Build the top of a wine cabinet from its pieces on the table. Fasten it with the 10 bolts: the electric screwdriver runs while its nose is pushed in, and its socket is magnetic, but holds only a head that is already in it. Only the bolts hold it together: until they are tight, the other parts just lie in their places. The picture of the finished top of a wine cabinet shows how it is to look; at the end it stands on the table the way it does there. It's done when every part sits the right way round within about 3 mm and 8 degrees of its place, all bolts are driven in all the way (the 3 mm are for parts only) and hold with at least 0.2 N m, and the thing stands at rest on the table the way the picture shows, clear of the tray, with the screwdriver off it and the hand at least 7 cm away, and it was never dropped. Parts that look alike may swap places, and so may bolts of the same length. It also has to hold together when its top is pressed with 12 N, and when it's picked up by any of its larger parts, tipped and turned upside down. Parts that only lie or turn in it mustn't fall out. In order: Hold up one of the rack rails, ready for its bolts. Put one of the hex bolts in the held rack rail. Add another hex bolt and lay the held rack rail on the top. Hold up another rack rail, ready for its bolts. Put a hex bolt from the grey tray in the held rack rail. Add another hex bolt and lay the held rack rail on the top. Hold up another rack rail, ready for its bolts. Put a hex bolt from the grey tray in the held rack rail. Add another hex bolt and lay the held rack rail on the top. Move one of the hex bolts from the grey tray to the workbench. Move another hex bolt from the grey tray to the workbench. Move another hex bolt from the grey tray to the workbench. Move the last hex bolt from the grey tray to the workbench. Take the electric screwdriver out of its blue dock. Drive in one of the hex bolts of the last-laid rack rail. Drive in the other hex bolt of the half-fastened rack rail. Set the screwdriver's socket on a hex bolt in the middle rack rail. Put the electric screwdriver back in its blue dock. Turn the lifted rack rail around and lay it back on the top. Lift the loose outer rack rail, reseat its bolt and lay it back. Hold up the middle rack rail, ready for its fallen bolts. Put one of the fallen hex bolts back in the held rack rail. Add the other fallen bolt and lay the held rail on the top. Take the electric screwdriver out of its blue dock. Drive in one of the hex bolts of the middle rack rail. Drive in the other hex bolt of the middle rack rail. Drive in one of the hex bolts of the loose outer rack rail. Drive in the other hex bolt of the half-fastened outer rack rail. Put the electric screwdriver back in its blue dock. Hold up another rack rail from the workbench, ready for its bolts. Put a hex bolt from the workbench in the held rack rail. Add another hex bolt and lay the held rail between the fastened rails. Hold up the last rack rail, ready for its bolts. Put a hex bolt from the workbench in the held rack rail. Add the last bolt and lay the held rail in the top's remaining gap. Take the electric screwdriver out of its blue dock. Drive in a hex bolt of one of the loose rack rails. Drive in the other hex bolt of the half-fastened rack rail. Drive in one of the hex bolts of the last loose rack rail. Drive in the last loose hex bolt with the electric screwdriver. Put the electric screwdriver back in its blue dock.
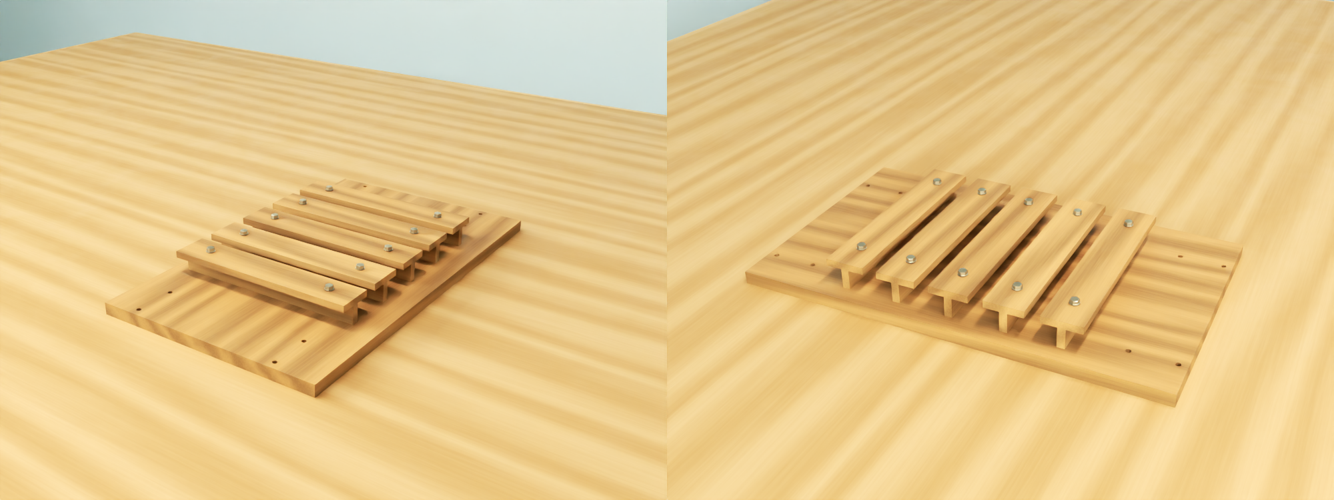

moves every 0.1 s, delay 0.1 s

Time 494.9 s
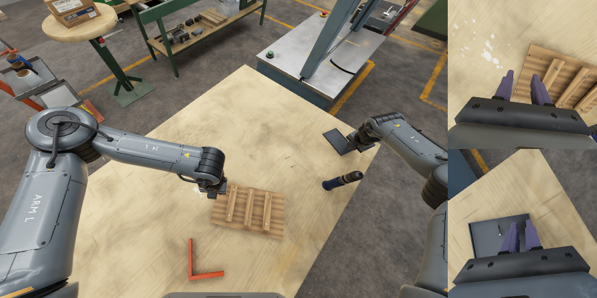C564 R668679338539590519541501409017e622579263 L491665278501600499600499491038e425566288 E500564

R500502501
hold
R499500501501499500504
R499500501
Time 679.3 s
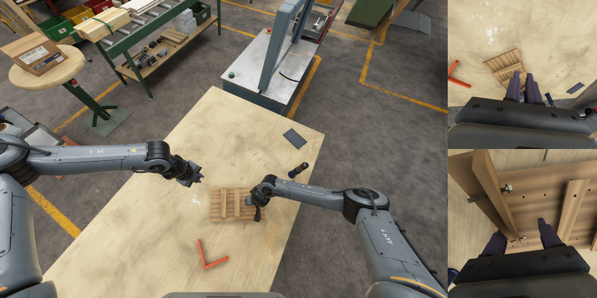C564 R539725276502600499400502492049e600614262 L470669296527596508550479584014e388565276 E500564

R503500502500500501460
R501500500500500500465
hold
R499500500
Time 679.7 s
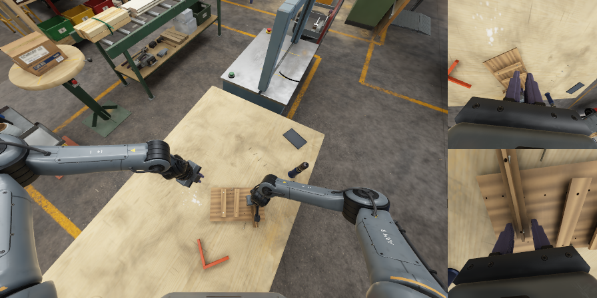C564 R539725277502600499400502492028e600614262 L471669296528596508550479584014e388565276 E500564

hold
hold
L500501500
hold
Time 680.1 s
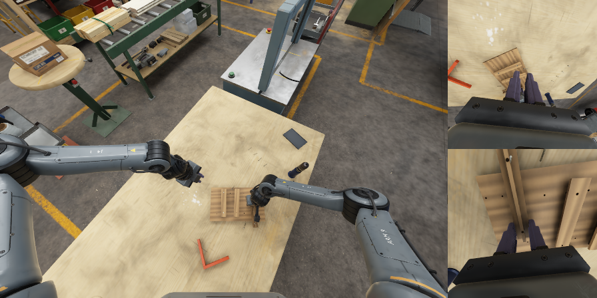C564 R539725277502600499400502492028e601614262 L471669296528596508550478584014e388565276 E500564

hold
hold
hold
hold
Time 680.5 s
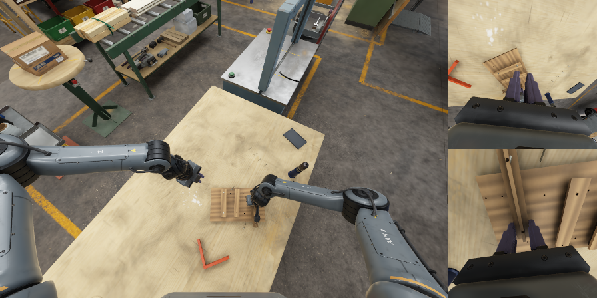C564 R539725277502600499400502492028e601614262 L471669296528596508550478584014e388565276 E500564

R500499500
R500498500
R500496500
R500494500
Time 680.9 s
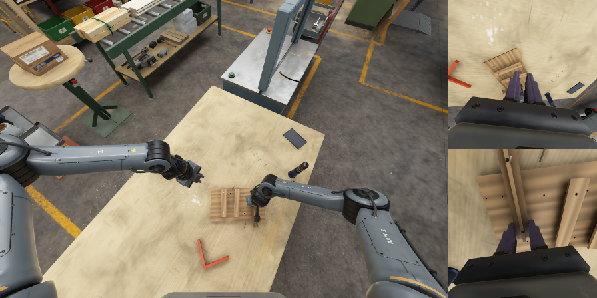C564 R539724277502600499400502492028e601614262 L471669296528596508550478584014e388565276 E500564

R500493501
R499492501500501500500
R498493501
R498495501500502500500
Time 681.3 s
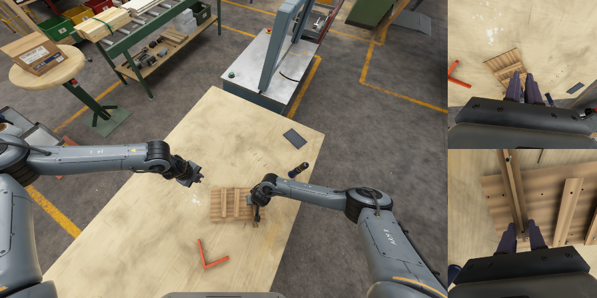C564 R539721277502600499400502493028e602613262 L471669296528596508550478584014e388565276 E500564

R498496501500502500500
hold
R500499500
hold
hold
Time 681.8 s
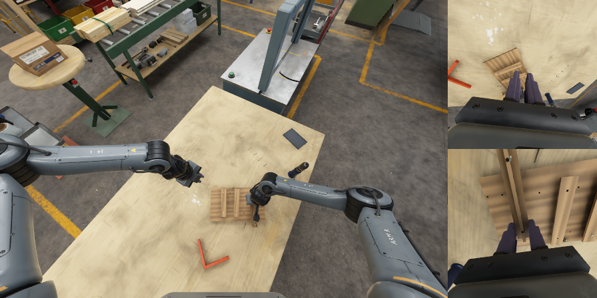C564 R539720277502600499400502495028e602613262 L471669296528596508550478584014e388565276 E500564

hold
hold
hold
hold
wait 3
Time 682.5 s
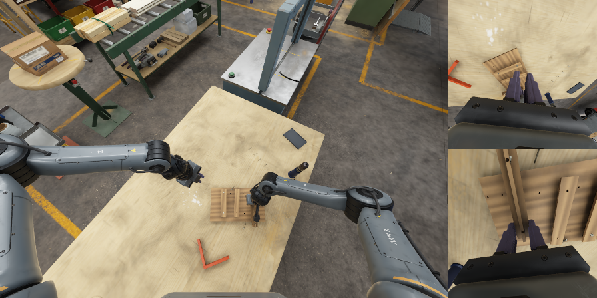C564 R539720277502600499400502495028e602613262 L471669296528596508550478584014e388565276 E500564

hold
hold
hold
hold
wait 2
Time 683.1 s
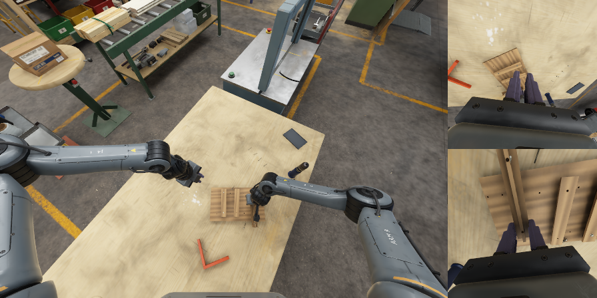C564 R539720277502600499400502495028e602613262 L471669296528596508550478584014e388565276 E500564

hold
hold
hold
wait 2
R499501501497501500500
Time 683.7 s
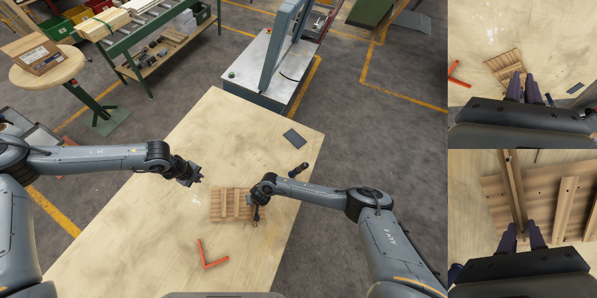C564 R539720277502600499400502495028e602613262 L471669296528596508550478584014e388565276 E500564

R498504503489504500500
R496506505485506500500
R497505503490504500500
R499505500
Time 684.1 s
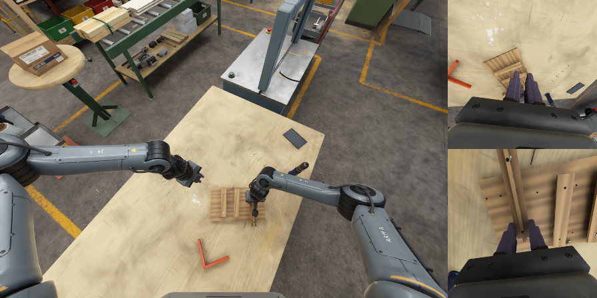C564 R537722279501599484400502500028e595614265 L471669297528596508550478584014e388565276 E500564

R501505499
R500503500
R500502501
R500503500
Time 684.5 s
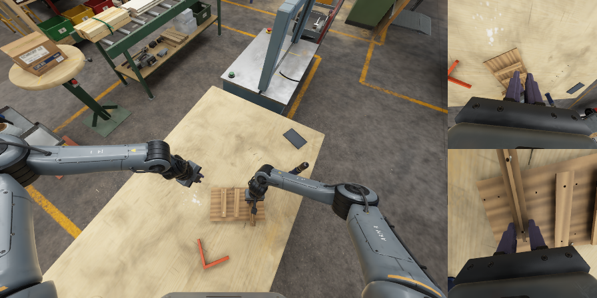C564 R537724278502599483400502500028e595615265 L471669296528596508550478584014e388565276 E500564

hold
R500501500
hold
hold
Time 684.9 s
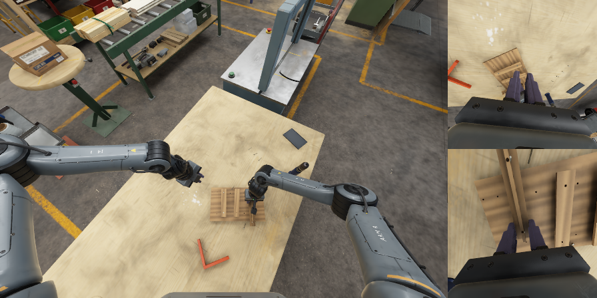C564 R538725278502599483400502500028e594615265 L471669296528596508550478584014e388565276 E500564

hold
hold
R500500500
hold
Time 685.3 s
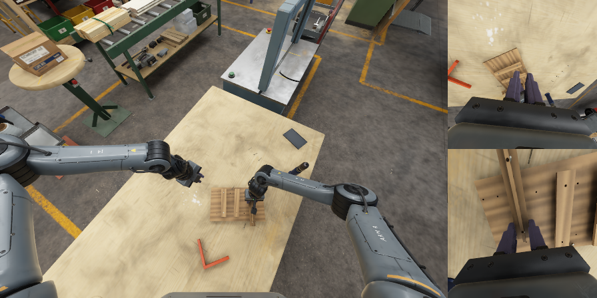C564 R538725278502599483400502500028e594615265 L471669296528596508550478584014e388565276 E500564

hold
hold
hold
hold
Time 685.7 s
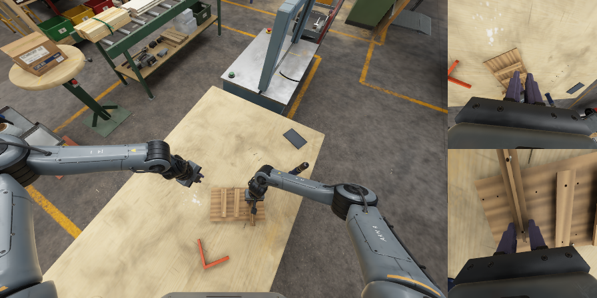C564 R538725278502599483400502500028e594615265 L471669296528596508550478584014e388565276 E500564

hold
hold
hold
hold
hold
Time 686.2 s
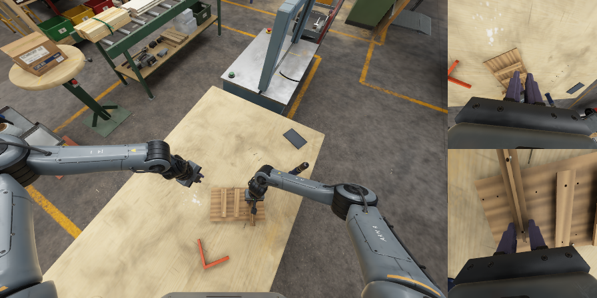C564 R538725278502599483400502500028e594615265 L471669296528596508550478584014e388565276 E500564

hold
hold
hold
hold
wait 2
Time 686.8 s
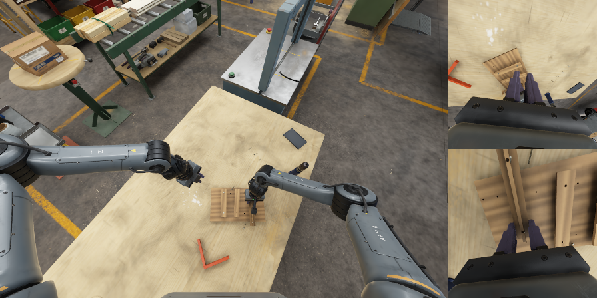C564 R538725278502599483400502500028e594615265 L471669296528596508550478584014e388565276 E500564

hold
hold
hold
hold
hold
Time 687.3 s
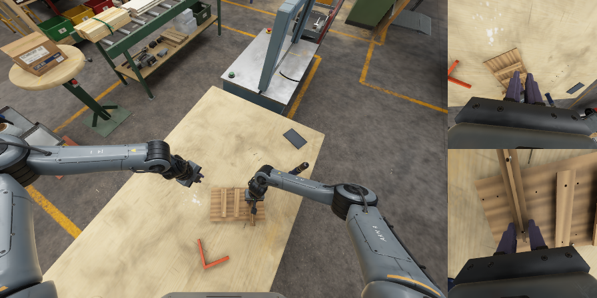C564 R538725278502599483400502500028e594615265 L471669296528596508550478584014e388565276 E500564

hold
hold
hold
hold
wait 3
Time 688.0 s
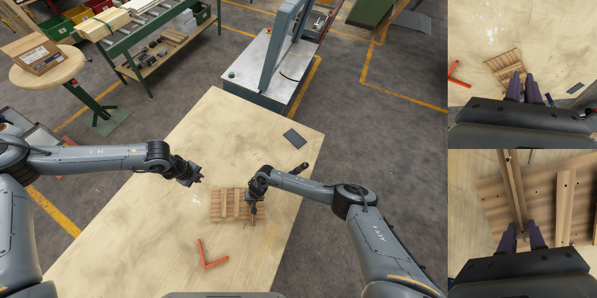C564 R538725278502599483400502500028e594615265 L471669296528596508550478584014e388565276 E500564

hold
hold
hold
hold
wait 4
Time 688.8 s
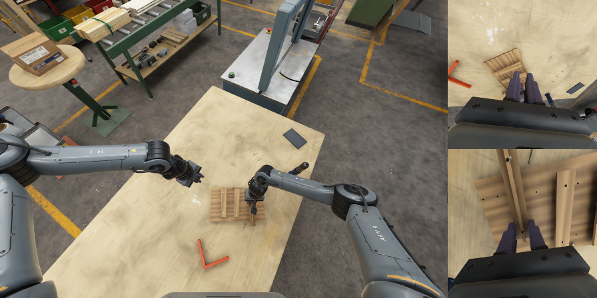C564 R538725278502599483400502500028e594615265 L471669296528596508550478584014e388565276 E500564

hold
hold
hold
hold
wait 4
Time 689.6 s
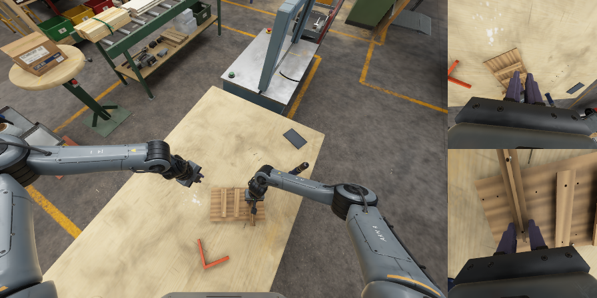C564 R538725278502599483400502500028e594615265 L471669296528596508550478584014e388565276 E500564

hold
hold
hold
hold
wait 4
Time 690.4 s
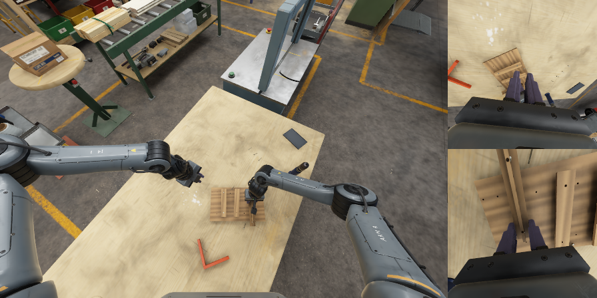C564 R538725278502599483400502500028e594615265 L471669296528596508550478584014e388565276 E500564

hold
hold
hold
hold
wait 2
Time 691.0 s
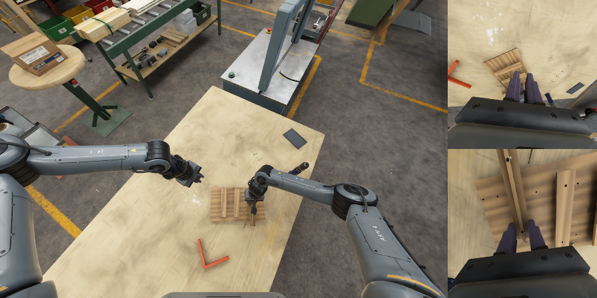C564 R538725278502599483400502500028e594615265 L471669296528596508550478584014e388565276 E500564

hold
hold
hold
hold
hold
